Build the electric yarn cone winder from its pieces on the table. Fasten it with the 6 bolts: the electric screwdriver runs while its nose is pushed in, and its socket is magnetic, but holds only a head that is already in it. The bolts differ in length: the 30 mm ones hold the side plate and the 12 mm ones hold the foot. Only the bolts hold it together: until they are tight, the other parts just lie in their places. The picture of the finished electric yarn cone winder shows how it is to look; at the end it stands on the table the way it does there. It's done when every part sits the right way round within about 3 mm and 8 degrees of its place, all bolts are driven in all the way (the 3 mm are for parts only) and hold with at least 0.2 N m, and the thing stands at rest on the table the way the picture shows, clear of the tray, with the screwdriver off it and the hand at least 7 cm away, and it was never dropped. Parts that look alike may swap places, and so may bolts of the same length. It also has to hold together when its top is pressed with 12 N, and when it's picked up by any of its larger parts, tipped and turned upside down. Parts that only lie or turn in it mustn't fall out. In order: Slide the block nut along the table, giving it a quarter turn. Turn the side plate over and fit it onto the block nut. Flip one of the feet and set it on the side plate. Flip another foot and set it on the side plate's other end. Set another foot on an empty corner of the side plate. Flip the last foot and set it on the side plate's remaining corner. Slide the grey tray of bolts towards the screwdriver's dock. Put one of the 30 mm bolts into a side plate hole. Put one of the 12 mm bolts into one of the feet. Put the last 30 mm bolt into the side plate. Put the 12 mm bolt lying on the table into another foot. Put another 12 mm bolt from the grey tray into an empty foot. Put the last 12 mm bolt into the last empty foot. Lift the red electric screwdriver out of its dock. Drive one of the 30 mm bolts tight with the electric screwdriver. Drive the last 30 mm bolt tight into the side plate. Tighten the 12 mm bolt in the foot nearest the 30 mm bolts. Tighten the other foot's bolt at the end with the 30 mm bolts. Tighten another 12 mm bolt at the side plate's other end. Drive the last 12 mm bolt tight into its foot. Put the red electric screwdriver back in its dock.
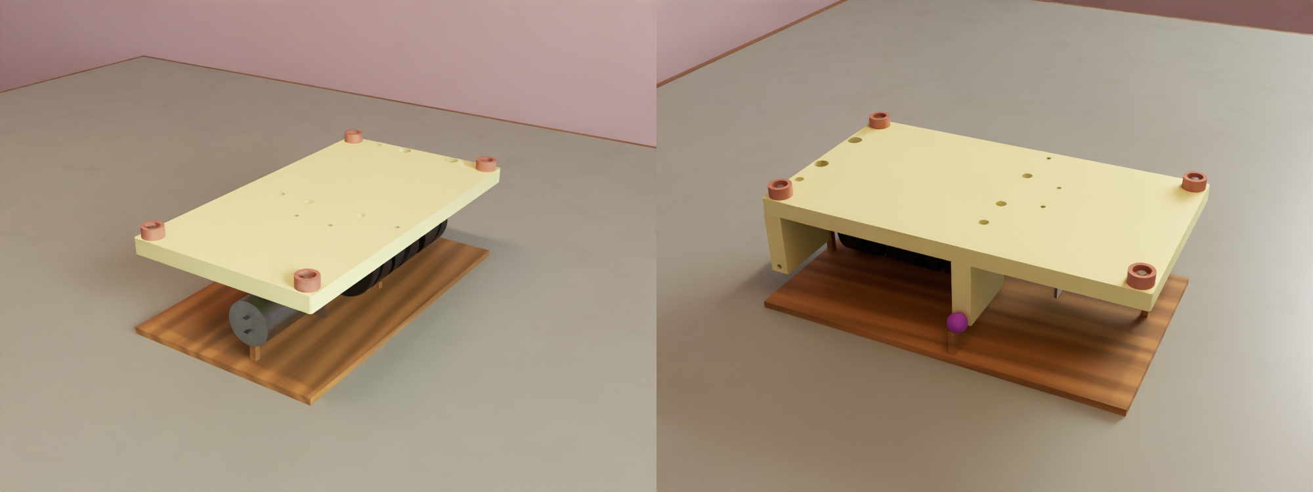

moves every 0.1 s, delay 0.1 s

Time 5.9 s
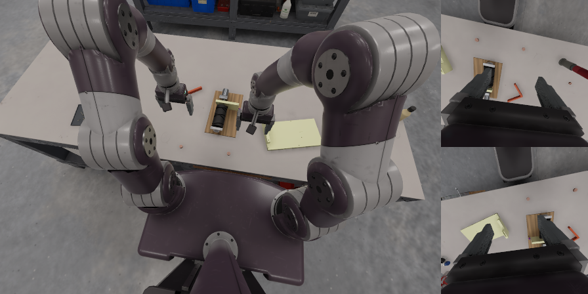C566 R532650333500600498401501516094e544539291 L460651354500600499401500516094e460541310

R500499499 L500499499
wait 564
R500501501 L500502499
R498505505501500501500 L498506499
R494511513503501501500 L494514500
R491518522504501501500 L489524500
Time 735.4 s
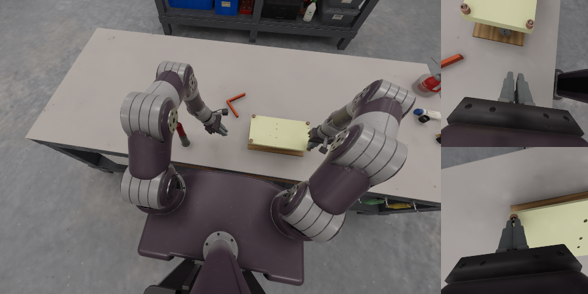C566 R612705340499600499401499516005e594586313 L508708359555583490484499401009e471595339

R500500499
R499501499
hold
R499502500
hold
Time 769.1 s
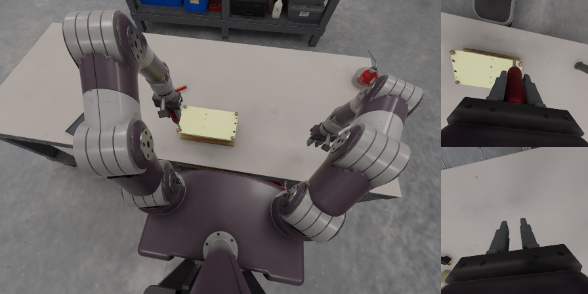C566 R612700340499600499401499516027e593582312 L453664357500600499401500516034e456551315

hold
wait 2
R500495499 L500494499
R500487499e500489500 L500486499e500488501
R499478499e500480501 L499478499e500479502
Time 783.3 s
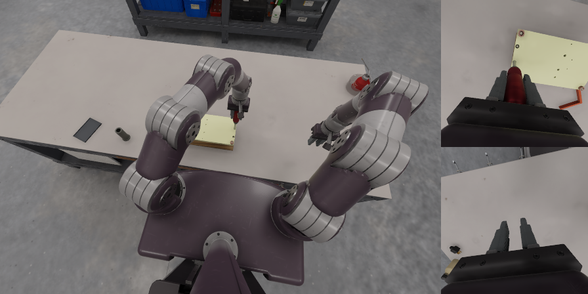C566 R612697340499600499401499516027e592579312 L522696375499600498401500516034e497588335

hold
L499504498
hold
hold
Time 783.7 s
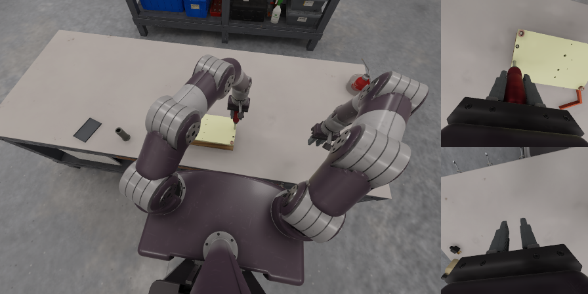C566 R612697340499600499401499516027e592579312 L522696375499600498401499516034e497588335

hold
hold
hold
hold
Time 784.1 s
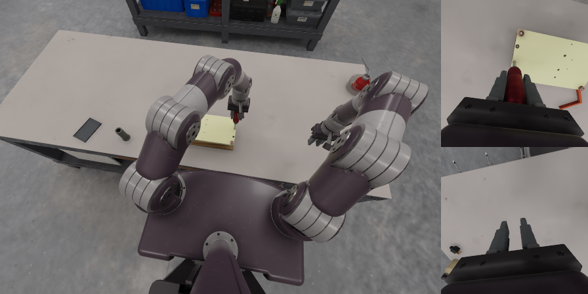C566 R612697340499600499401499516027e592579312 L522696375499600498401499516034e497588335

L498504499
hold
hold
hold
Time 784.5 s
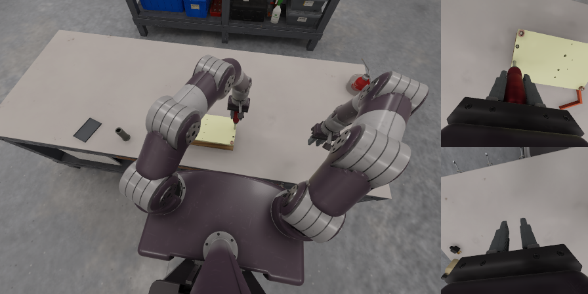C566 R612697340499600499401499516027e592579312 L522696375499600498401500516034e497589335

hold
hold
hold
hold
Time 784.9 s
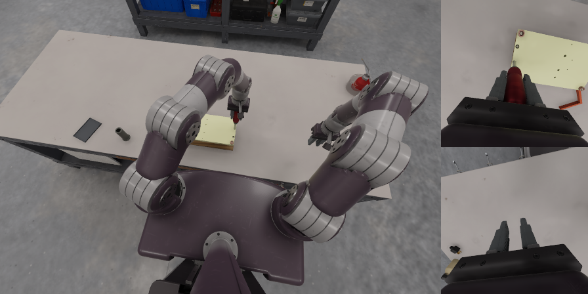C566 R612697340499600499401499516027e592579312 L522696375499600498401500516034e497589335

hold
L499504499
hold
hold
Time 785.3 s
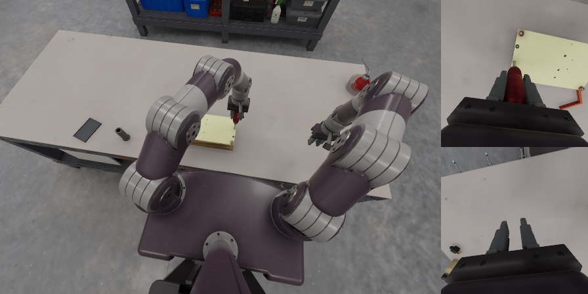C566 R612697340499600499401499516027e592579312 L522696375499600497401499516034e497589335

hold
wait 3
L498503499
hold
hold
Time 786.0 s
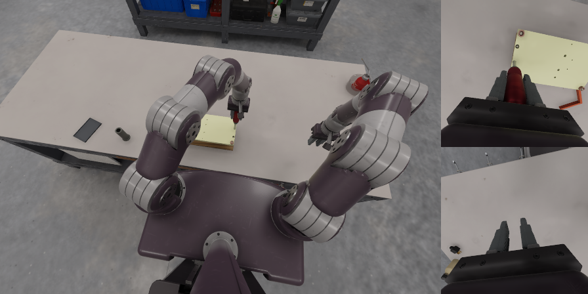C566 R612697340499600499401499516027e592579312 L522696375499600497401500516034e497589335

hold
hold
hold
hold
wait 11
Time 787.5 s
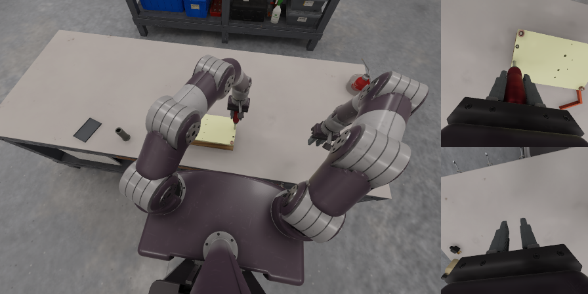C566 R612697340499600499401499516027e592579312 L522696375499600497401500516034e497589335

hold
hold
hold
hold
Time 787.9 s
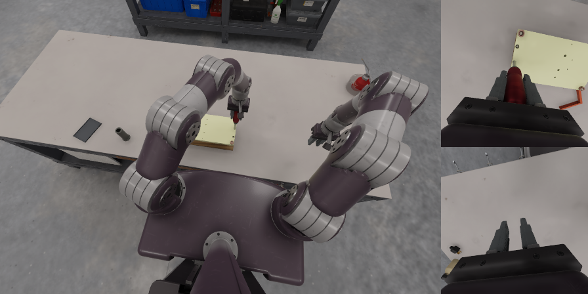C566 R612697340499600499401499516027e592579312 L522696375499600497401500516034e497589335

hold
hold
hold
hold
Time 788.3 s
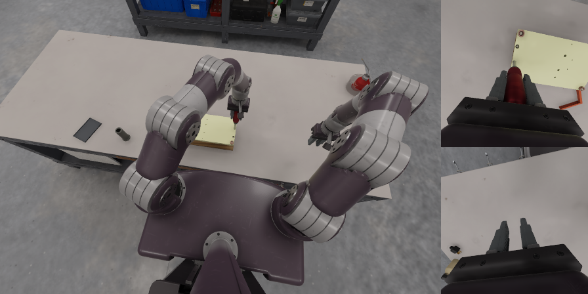C566 R612697340499600499401499516027e592579312 L522696375499600497401500516034e497589335

hold
hold
hold
hold
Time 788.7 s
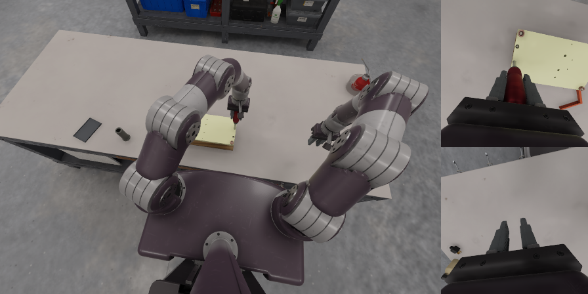C566 R612697340499600499401499516027e592579312 L522696375499600497401500516034e497589335

hold
hold
hold
hold
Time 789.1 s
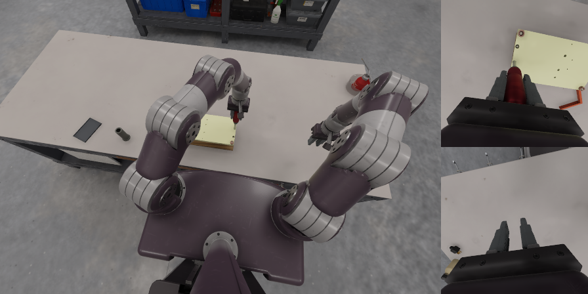C566 R612697340499600499401499516027e592579312 L522696375499600497401500516034e497589335

hold
hold
hold
hold
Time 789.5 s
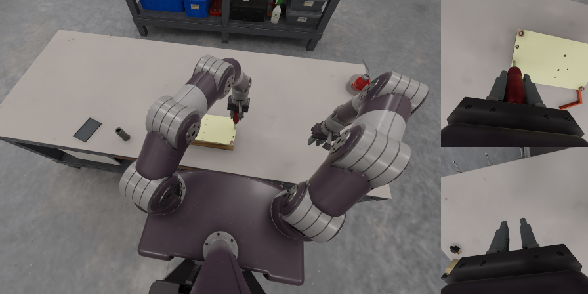C566 R612697340499600499401499516027e592579312 L522696375499600497401500516034e497589335

hold
hold
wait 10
L499502499
L499499499
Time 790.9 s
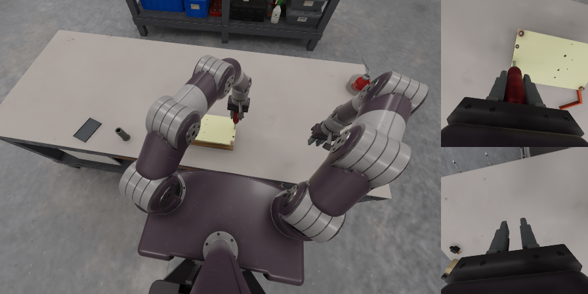C566 R612697340499600499401499516027e592579312 L522696375499600497401500516034e497589335

L499495498
L499490498
L499483498
L498474497
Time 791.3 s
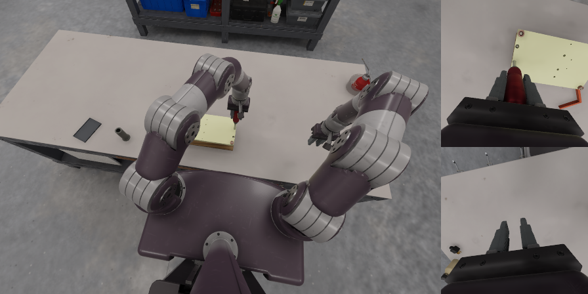C566 R612697340499600499401499516027e592579311 L522694375499600498401499516034e497587334

L497473491
L495479478
L493488470
L493498471
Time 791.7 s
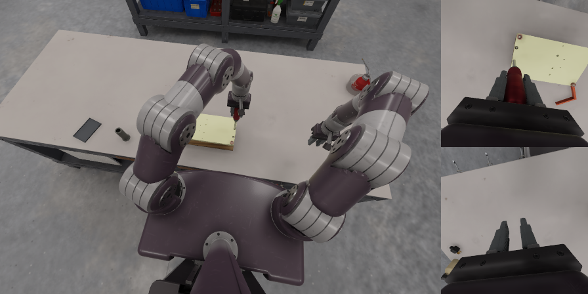C566 R612697340499600499401499516027e592579311 L521685371500600498401500516034e496577330

L495506478
L497510488499500500500
L499509496
hold
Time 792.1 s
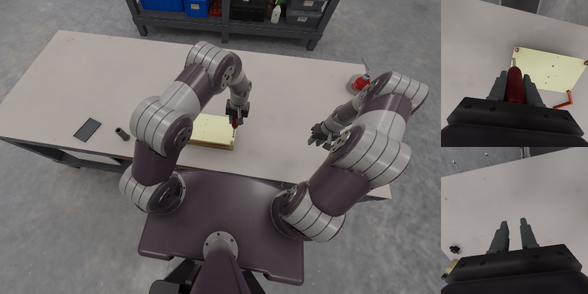C566 R612697340499600499401499516027e592579312 L519687362499600498401500516034e496574327

hold
hold
hold
hold
